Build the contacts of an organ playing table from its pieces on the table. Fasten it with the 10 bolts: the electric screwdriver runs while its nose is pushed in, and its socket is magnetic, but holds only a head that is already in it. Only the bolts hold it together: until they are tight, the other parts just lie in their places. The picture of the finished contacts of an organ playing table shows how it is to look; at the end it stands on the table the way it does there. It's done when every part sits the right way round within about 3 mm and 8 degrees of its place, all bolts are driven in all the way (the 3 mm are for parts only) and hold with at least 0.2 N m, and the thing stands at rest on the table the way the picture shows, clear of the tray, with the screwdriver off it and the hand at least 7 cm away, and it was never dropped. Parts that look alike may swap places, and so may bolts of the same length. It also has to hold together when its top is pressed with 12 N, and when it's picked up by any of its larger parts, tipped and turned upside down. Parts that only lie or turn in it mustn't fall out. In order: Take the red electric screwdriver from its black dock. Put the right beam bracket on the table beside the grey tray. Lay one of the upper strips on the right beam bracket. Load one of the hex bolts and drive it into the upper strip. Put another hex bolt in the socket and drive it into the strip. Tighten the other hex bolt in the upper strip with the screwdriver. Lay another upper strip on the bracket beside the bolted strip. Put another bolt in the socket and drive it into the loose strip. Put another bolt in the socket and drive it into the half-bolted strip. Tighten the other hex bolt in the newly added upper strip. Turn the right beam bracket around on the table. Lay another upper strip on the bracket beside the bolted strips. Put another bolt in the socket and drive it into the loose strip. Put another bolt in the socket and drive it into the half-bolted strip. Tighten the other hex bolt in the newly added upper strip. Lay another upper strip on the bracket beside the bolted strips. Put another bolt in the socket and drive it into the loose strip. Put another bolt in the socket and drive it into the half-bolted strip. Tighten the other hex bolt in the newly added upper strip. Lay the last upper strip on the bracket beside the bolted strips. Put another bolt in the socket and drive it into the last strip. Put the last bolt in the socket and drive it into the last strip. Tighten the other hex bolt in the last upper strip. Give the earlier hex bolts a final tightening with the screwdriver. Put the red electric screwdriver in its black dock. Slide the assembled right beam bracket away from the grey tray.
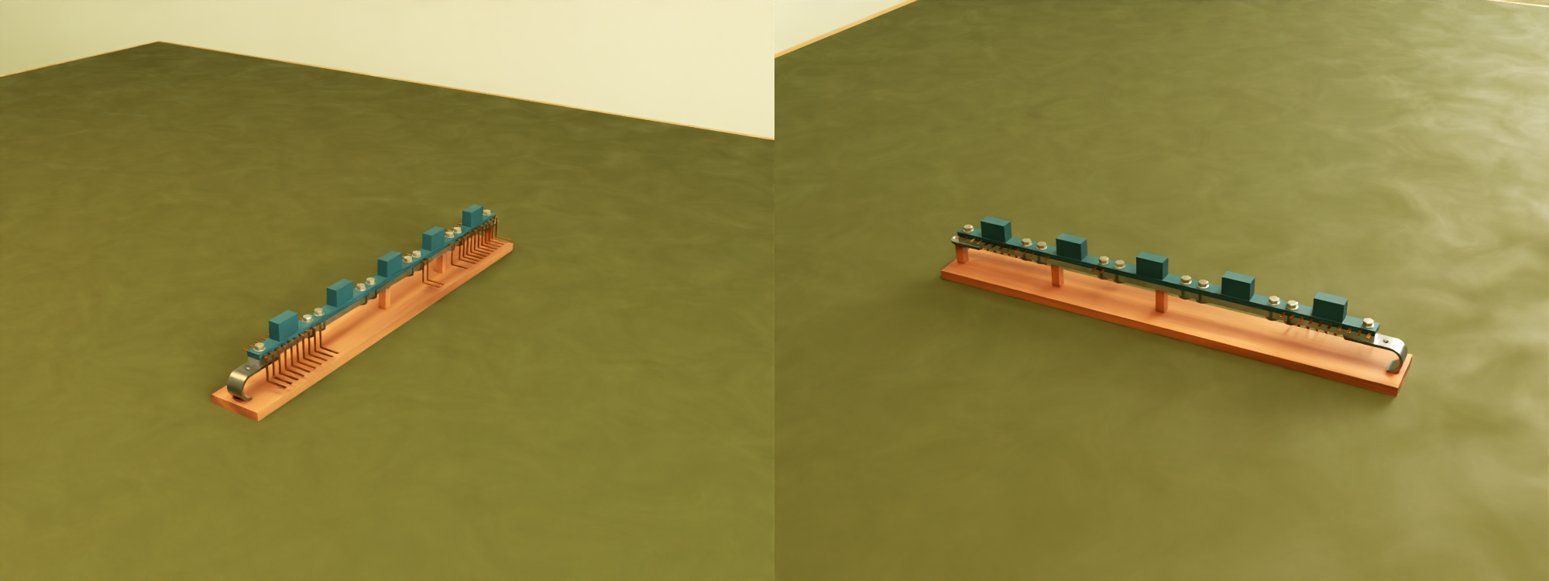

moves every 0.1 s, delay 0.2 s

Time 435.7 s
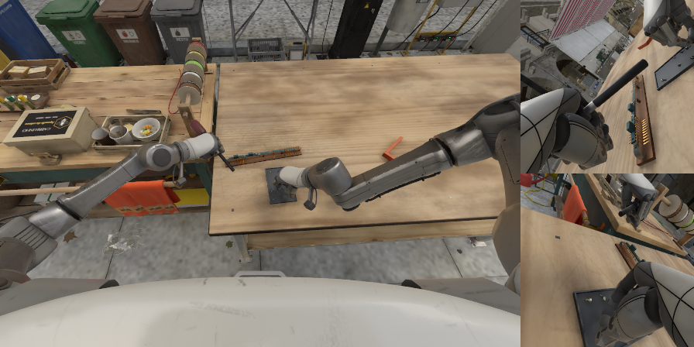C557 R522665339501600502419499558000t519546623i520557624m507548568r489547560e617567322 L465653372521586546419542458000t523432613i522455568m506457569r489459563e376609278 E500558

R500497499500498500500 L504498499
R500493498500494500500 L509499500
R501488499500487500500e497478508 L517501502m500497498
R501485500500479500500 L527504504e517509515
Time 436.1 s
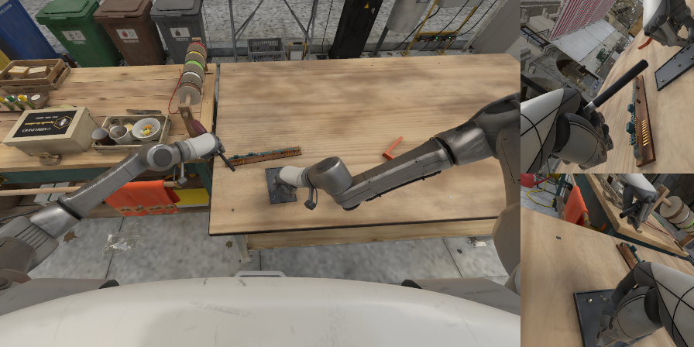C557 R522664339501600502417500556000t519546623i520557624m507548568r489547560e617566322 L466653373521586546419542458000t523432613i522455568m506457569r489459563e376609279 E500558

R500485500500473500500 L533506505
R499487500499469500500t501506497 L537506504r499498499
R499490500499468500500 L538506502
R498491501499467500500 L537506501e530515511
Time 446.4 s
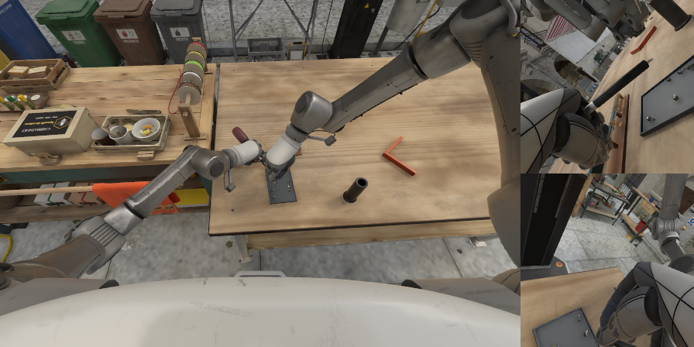C557 R516645343498600501425499434000t519547622i520556624m507549569r489547561e588532339 L500661372521586546419542459000t523432613i522455568m506457569r490459563e403626285 E500558

Rt500505498 Lr499499498
Rt500505498
Rt500505498
Rt500505498
Rt500505498
Rt500505498 Lm500496497
Rt500505498 Li500500499r500498499
Rt500505498
Rt500505498
Rt500505498
Rt500505498
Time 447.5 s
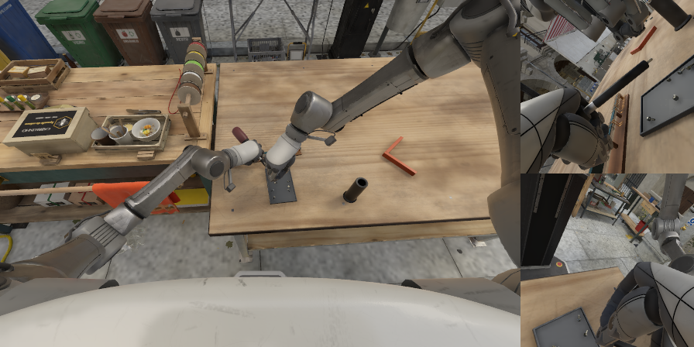C557 R516645343498600501425499434000t519547622i520556624m507549569r489547561e588532339 L500661372521586546419542459000t523432613i522455568m506457569r489459563e403626285 E500558

Rt500505498
Rt500505498
R500499500500501500500t500504498i501495497r500500501 L499497500r500498498
R500500502500505499500t499497499i500502499m500499503r500499503 L496492503501500501500
R499500504499511499500t497485501i498513500m500499504r500499506 L491485508504501503500i499500500e492490511
R498500508498519499500t497480501i498519500m500499507r500497508 L486476514508501507500m500496498
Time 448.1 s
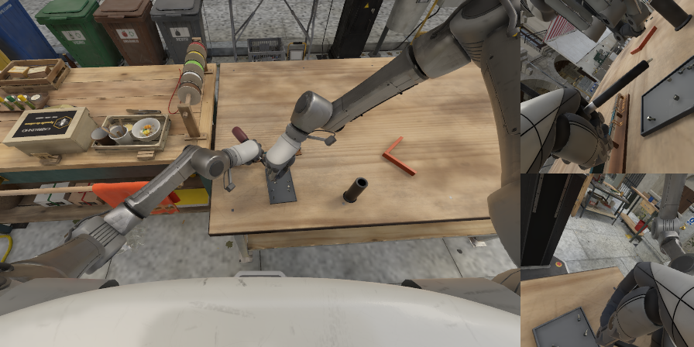C557 R516645344498600500424499435000t519547622i520556623m507549569r489547561e588532339 L500661373521586546419541459000t523432613i522455568m506457569r489459563e403626285 E500558

R496501513497526499500t497481501i498517501m500500504r500498508 L482468519513501512500
R496502517497530499500m499500506 L481463520518502516500e489485515
R496503519497532499500m499500505 L481461519522503520500
R495503520497533499500 L483461517526503522500e497495505
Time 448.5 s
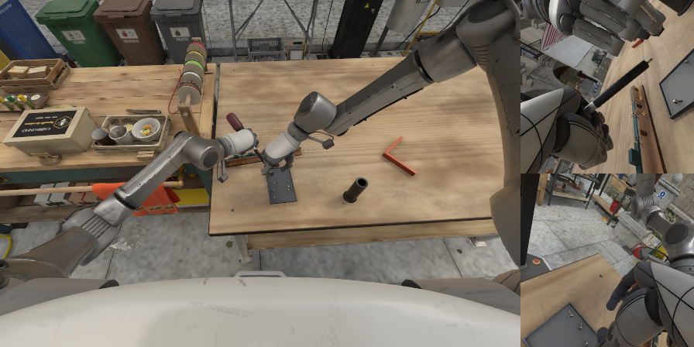C557 R515646348500600496407499462017t516528623i518575624m507548575r489544570e591533338 L492650380511580559413537466000t523432613i522455569m506456569r489459563e399622288 E500558

R495503521497533500500 L485464514528503523500
R495504521497533501500 L488469509529503524500i500501499e508512489
R496505521497532501500 L491476505529502523500m500497497e517523478
R496505522498532502500 L492490502527502521500e518525472
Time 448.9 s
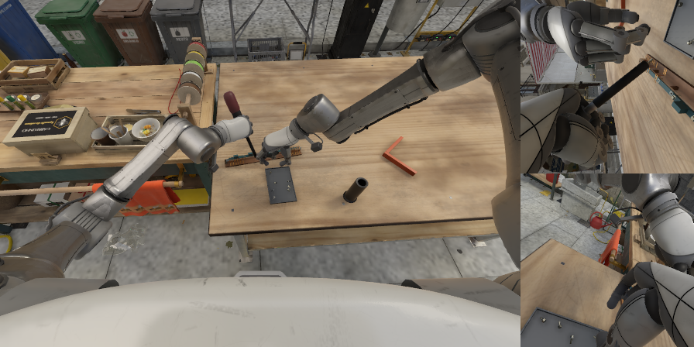C557 R512647358498600490401499510021t515525622i517576624m506547580r489544572e595537337 L484634389492551585403516482000t523432613i522455569m506456569r489459563e396619291 E500558

R495505522498533502500 L492501501523502518500e517522472
R495506522498533502500 L494510501516501512500e513516478
R495507522498532503500 L495515501510501507500r500499499
R495508521499533503500 L497513500i500500499e506506492
